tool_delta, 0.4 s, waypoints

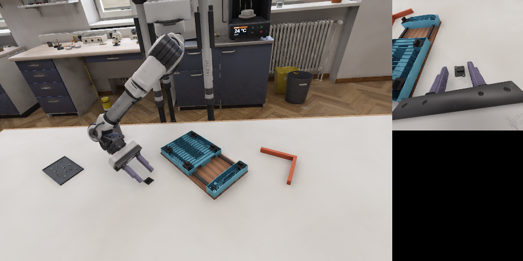R -228 542 512, 69 58 -44, -54 0 -84, 46. Base. Camera 573, -5 58 81, 100 8 0

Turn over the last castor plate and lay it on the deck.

R522499487497480533476
